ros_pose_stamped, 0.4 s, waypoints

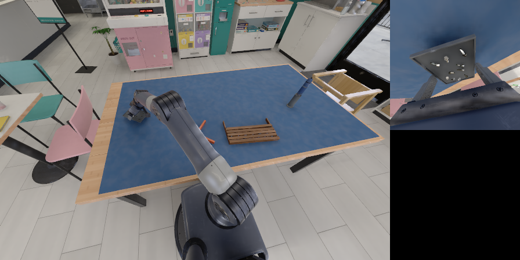R 704 410 48, 34 48 -81, -82 58 0, 96. Base. Camera 15 140 687, 59 -12 -80, -20 -98 0
pose: {position: {x: 0.7039, y: 0.4099, z: 0.0484}, orientation: {x: -0.439, y: 0.845, z: 0.141, w: 0.272}}
gripper: {position: 0.0957}
base: {forward: 0.0000, left: 0.0000, turn_left: 0.000}

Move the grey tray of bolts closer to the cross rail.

pose: {position: {x: 0.5879, y: 0.3022, z: 0.0595}, orientation: {x: -0.439, y: 0.845, z: 0.141, w: 0.272}}
gripper: {position: 0.0858}
base: {forward: 0.0000, left: -0.0001, turn_left: 0.000}
